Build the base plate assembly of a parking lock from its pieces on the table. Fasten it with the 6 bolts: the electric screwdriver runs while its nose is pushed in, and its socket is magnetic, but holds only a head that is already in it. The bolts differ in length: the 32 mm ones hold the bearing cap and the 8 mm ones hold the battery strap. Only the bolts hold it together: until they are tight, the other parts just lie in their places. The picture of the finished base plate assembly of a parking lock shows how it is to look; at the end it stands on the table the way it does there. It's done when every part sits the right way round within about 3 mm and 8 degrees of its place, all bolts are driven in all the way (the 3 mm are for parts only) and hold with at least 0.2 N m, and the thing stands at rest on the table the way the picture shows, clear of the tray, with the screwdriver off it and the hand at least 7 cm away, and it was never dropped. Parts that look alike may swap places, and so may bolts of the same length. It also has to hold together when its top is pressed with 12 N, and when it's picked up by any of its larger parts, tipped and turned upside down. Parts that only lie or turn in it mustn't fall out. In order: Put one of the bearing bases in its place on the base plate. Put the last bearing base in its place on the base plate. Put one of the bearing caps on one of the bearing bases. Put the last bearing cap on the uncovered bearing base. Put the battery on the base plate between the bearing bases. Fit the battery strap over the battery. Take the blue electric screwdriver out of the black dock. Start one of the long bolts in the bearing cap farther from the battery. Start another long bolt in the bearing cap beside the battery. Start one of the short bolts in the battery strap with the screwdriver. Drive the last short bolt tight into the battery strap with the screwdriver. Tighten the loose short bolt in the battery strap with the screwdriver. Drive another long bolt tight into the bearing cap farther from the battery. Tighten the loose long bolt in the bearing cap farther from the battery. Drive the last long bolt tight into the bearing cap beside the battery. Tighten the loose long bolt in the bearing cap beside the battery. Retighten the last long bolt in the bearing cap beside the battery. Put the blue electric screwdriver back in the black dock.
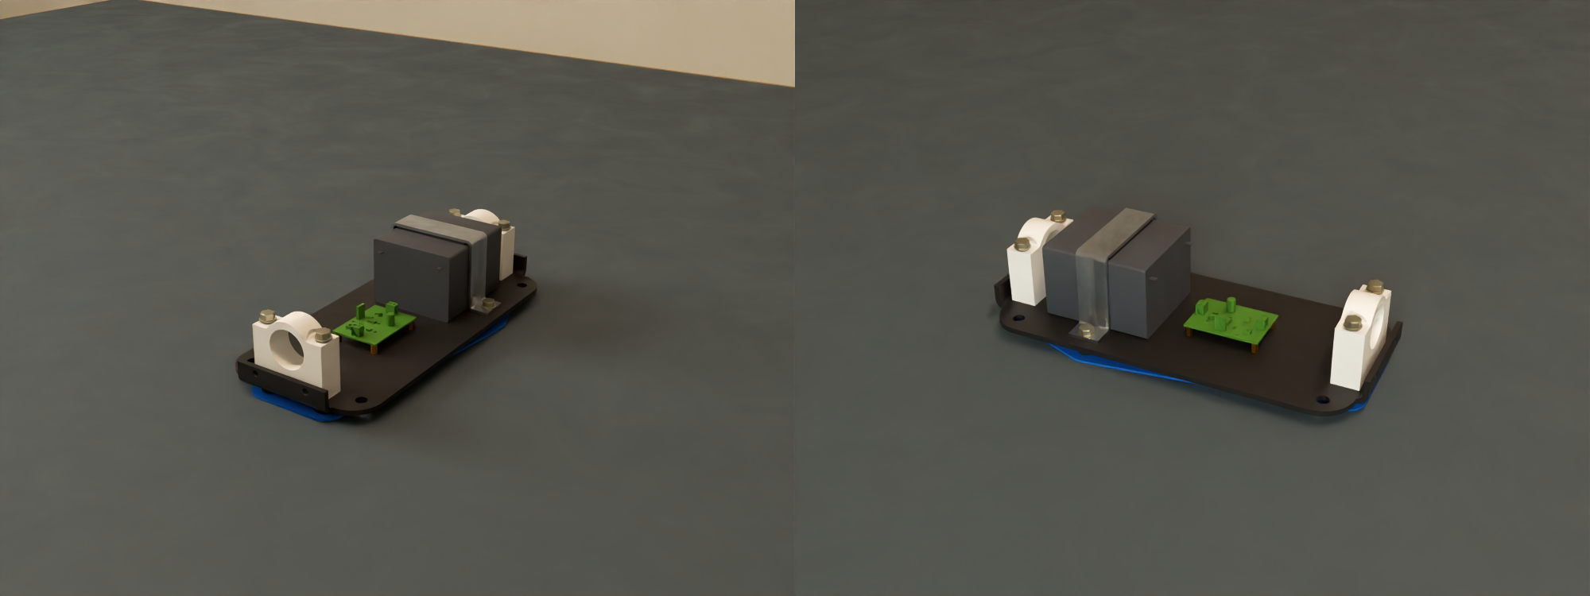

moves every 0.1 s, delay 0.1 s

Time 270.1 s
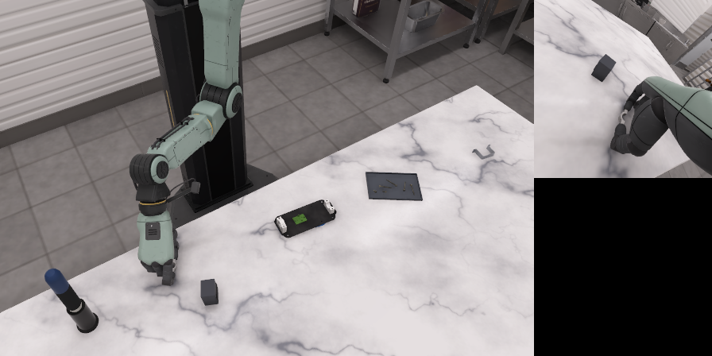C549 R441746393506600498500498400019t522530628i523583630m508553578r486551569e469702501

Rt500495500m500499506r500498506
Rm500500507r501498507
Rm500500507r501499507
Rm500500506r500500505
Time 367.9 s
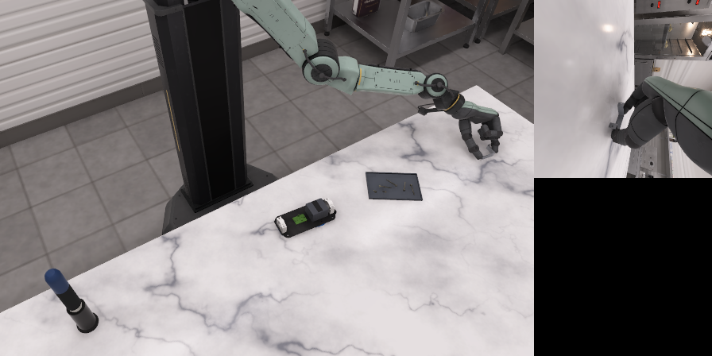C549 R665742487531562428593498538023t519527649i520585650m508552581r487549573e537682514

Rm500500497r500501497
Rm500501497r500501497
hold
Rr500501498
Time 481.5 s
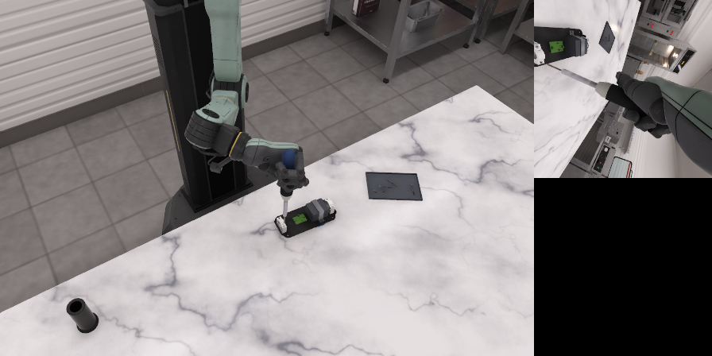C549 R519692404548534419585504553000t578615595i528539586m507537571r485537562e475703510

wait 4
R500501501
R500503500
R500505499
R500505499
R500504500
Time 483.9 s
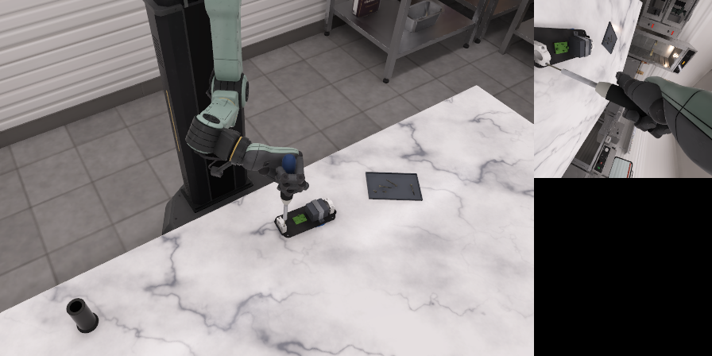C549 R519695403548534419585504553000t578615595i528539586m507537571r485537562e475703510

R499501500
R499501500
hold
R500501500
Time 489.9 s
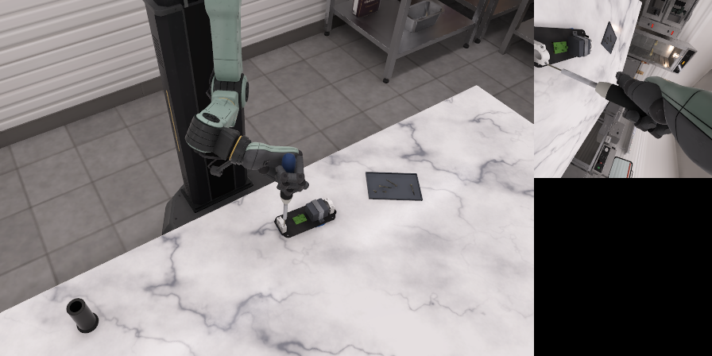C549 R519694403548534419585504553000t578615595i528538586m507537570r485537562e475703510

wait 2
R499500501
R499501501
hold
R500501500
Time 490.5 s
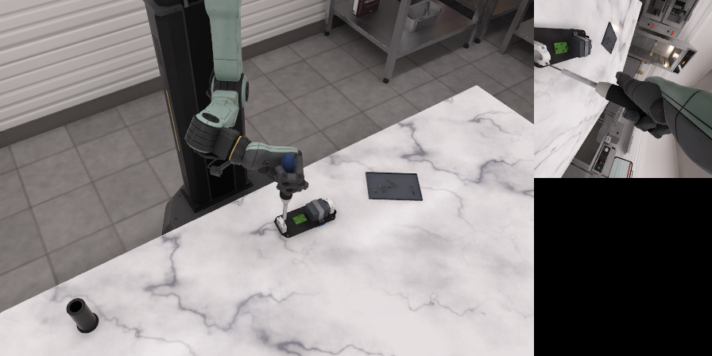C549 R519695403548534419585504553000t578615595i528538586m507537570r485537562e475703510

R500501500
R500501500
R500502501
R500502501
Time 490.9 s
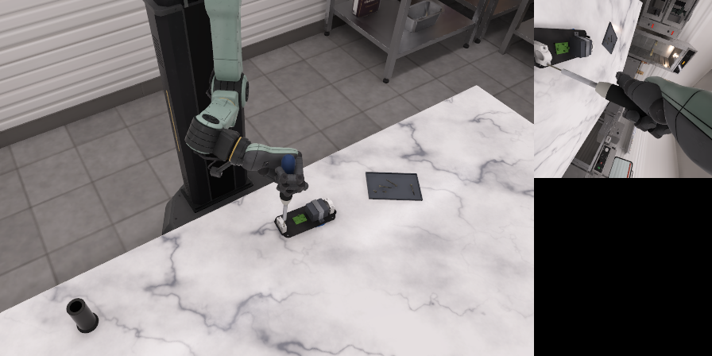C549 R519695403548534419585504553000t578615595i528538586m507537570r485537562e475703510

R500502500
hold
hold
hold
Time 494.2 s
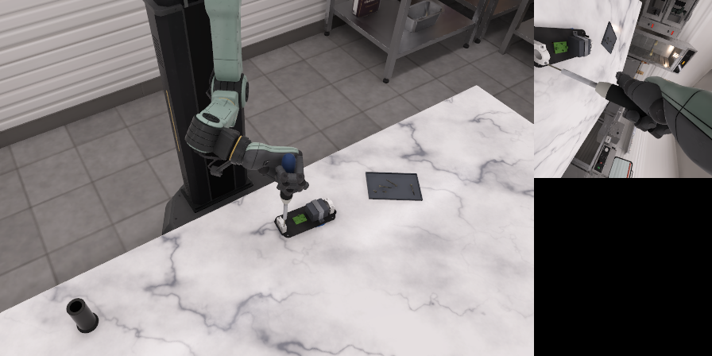C549 R519694403548534419585504553000t578615595i528538586m507537570r485537562e475703510

hold
hold
hold
hold
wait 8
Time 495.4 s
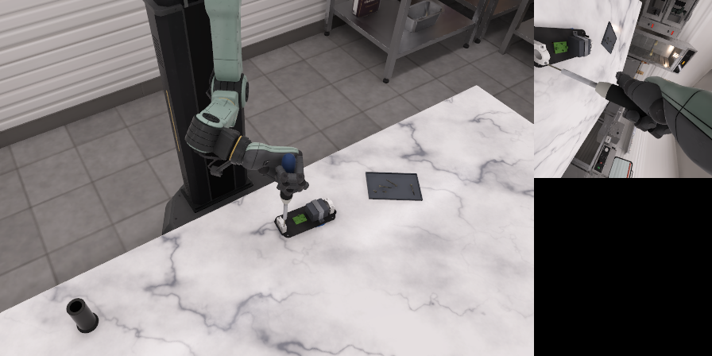C549 R519694403548534419585504553000t578615595i528538586m507537570r485537562e475703510

hold
hold
hold
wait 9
R499500501
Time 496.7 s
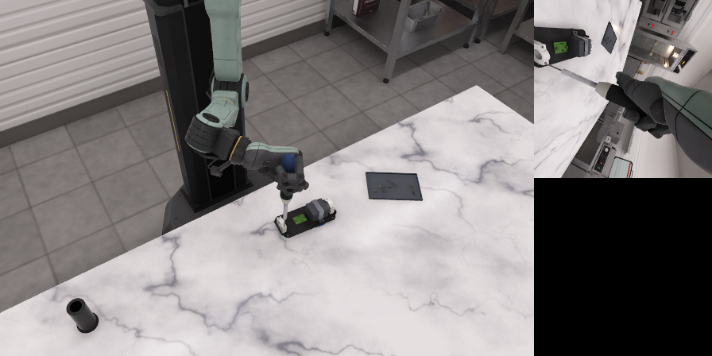C549 R519694403548534419585504553000t578615595i528538586m507537570r485537562e475703510

R499501501
R499501501
R500501501
R500502500
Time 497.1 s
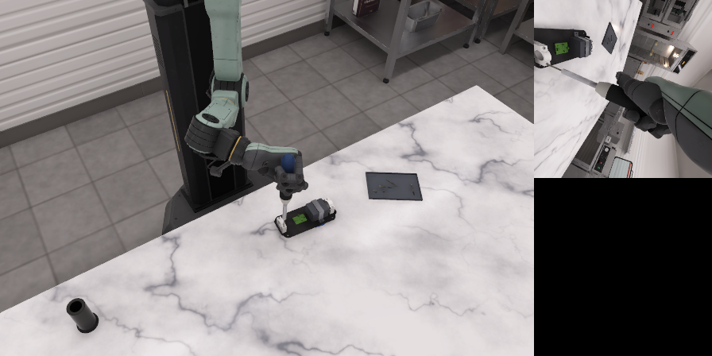C549 R518695403548534419585504553000t578615595i528538586m507537570r485537562e475703510

R500502500
R500501501
R500501501
hold
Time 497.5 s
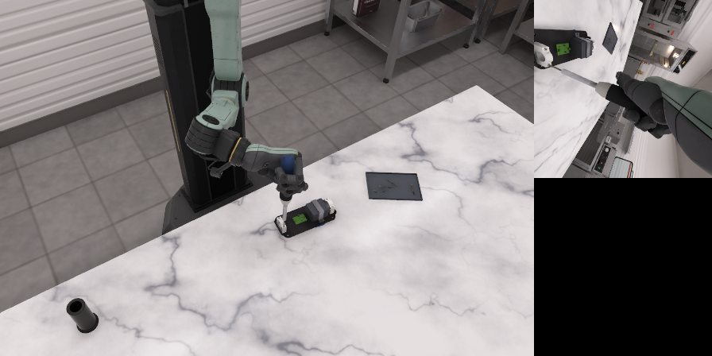C549 R518696403548534419585504553000t578615595i528538586m507537570r485537562e475703511

hold
hold
hold
hold
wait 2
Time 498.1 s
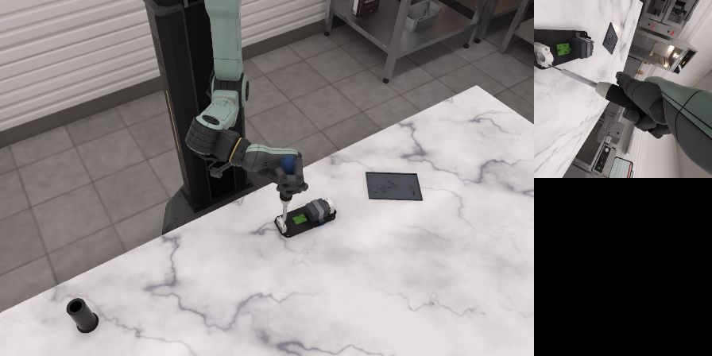C549 R519696403548534419585504553000t578615595i528538586m507537570r485537562e475703511

hold
hold
hold
hold
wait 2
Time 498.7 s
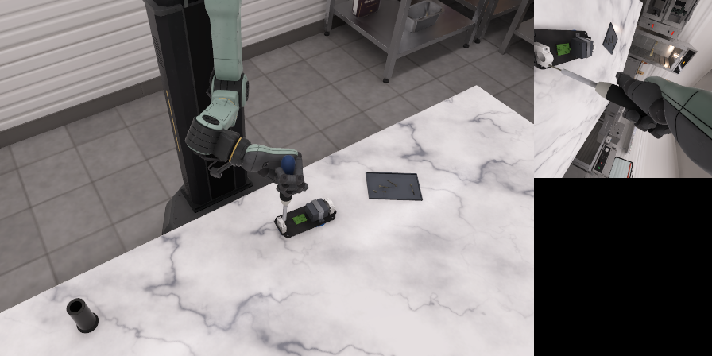C549 R519696403548534419585504553000t578615595i528538586m507537570r485537562e475703511

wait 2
R500500501
R501501501
R501502500
R500504500
R500505500
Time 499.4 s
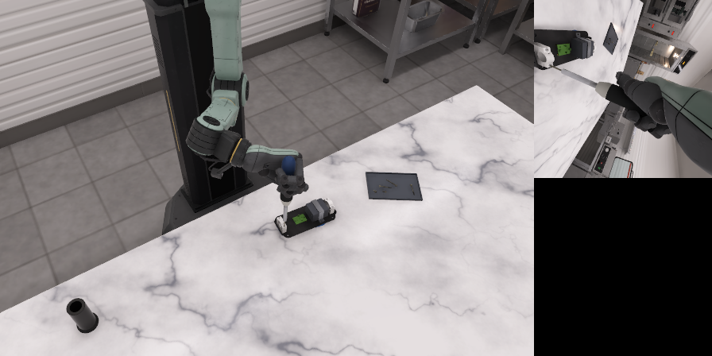C549 R519697403548534419585504553000t578615595i528538586m507537570r485537562e475703511

R500505500
R500504500
R499504500
R499504500
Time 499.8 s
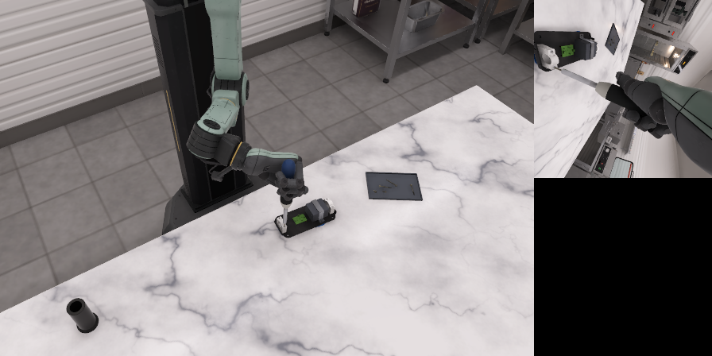C549 R519699403548534419585504553000t578615595i528538586m507537570r485537562e475703512

R500504500
R500503500
R500502501
R500502500
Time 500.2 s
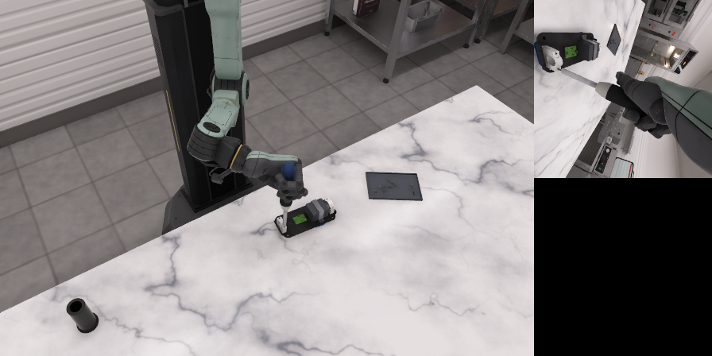C549 R519701403548534419585504553000t578615595i528538586m507537570r485537562e475703513

R500502499
R500503499
R501504499
R501504499
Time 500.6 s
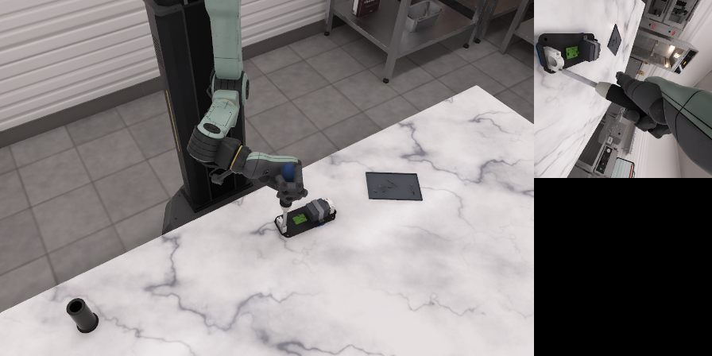C549 R519702403548535420585503553000t578615595i528538586m507537570r485537562e475703513

hold
R501503499
hold
R500503500
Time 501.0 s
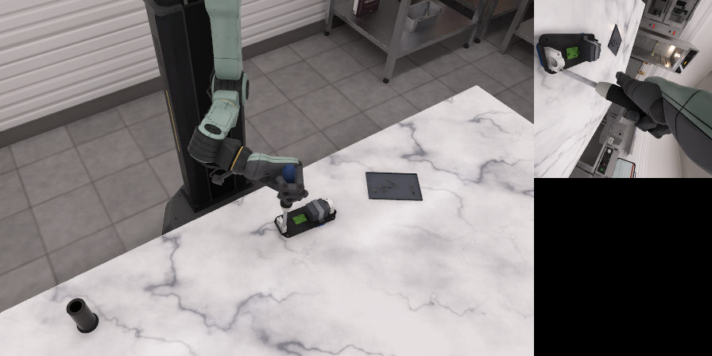C549 R519703403548536420585503553000t578615595i528538585m507537570r485537562e475703512

Ri500500495
hold
R501503500
R500503500
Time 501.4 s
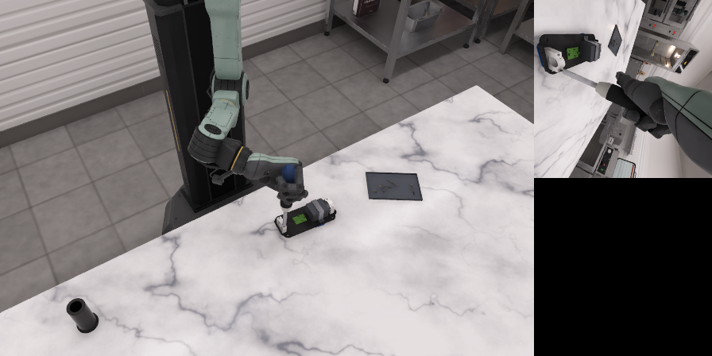C549 R519703403548536420585503553000t578615595i528538585m507537570r485537562e475703512

hold
hold
hold
R499502500
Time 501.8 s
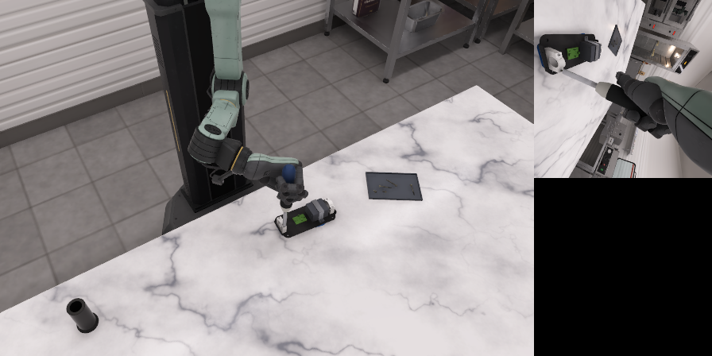C549 R519703403548536420585503553000t578615595i528538585m507537570r485537562e475703512

R499502499
R499502499
hold
R500502499
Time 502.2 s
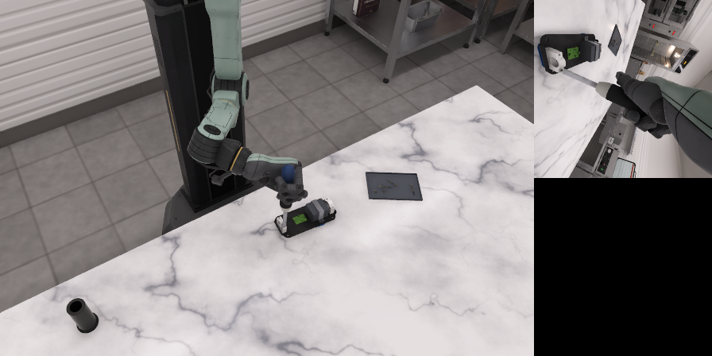C549 R519703403548536420585503553000t578615595i528538585m507537570r485537562e475703512

R501502499
hold
R501502499
R501502500
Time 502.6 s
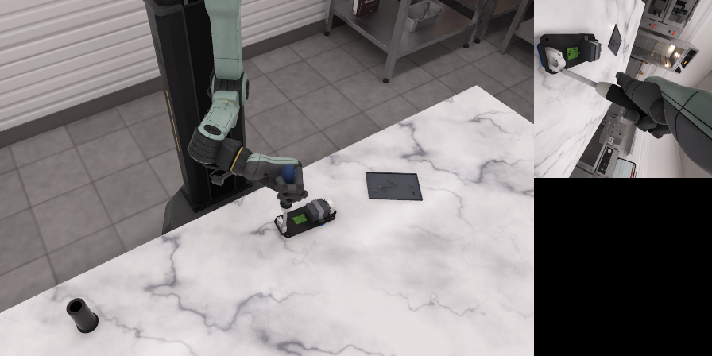C549 R519703403548536420585503553000t578615595i528538585m507537570r485537562e475703512

hold
hold
R500502500
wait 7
R499500500
R498498501
R499497502
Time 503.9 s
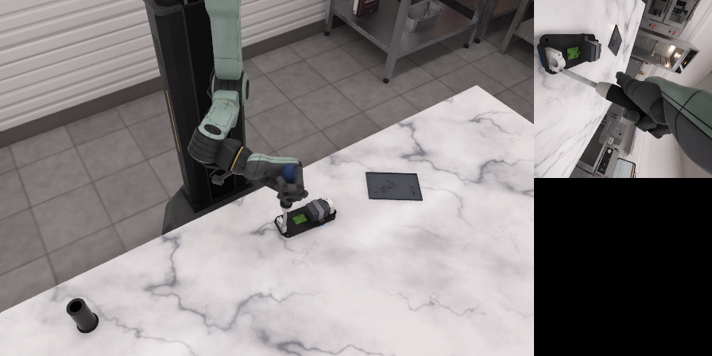C549 R519703403548536420585503553000t578615595i528538585m507537570r485537561e475703512

R499495502
R500493501
R500493501
R500494500
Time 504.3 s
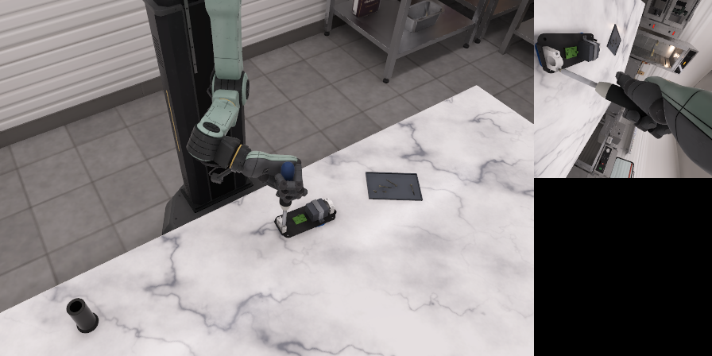C549 R519701403548534419585504552000t579615595i528538585m507537570r485537562e475703513

R500494500
R500495500
hold
hold
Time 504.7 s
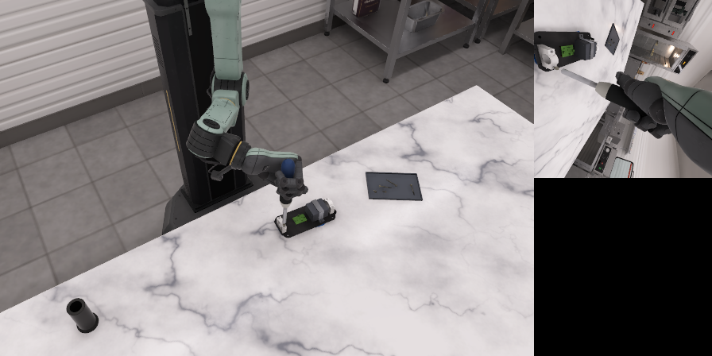C549 R519699403548534419585504552000t579615595i528538585m507537570r485537562e475703512

hold
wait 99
R505497503
R513493506
R524492512
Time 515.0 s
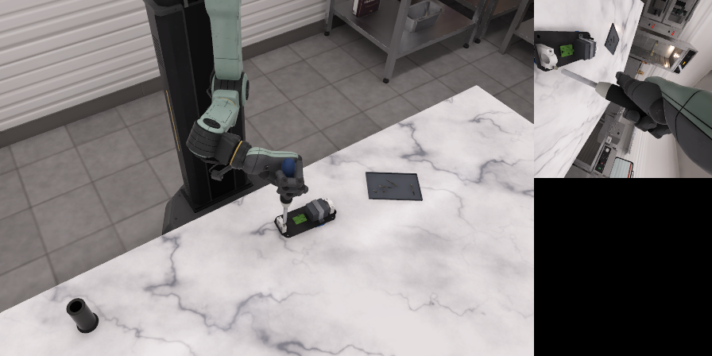C549 R519698404548534419585504553000t579615595i528538585m507537570r485537562e475703512

R536495518
R543497522
R546497523
R546498524
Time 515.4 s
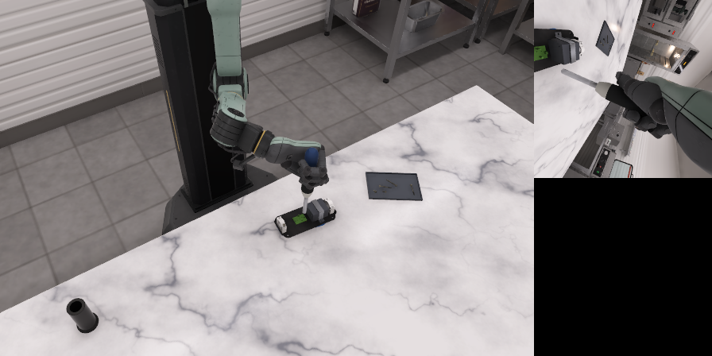C549 R534696410548535419585504552000t579615595i528538585m507537570r485537562e475703518

R545498524
R544499525
R544501524
R545502524
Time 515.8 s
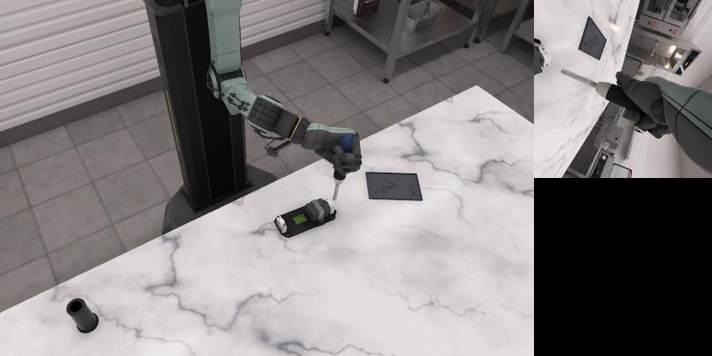C549 R554696420547535419585504552000t579615595i528538585m507537570r485537561e472703522

R545501523
R545501523
R544502522
R544504522
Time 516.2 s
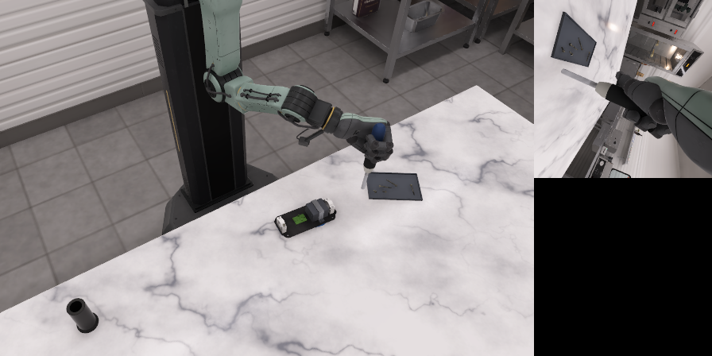C549 R574697430547535419586504552000t579615595i528538585m507537570r485537561e470703519

R544507524
R541510522
R535515519
R523518512
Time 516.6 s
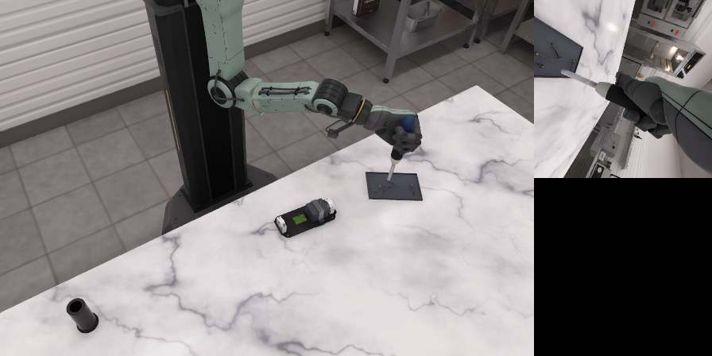C549 R593700439547534419586504552000t579615595i528538585m507537570r485537561e475703514

R510519505
R502514501
hold
hold
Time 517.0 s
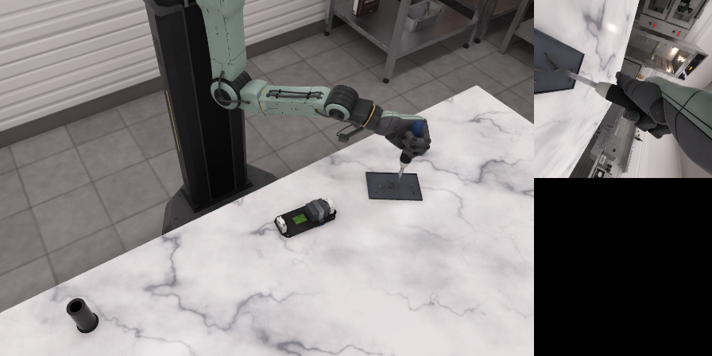C549 R599707442548534419585503552000t579615595i528538585m507537570r485537561e476703513

hold
hold
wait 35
R499500500
R499502500
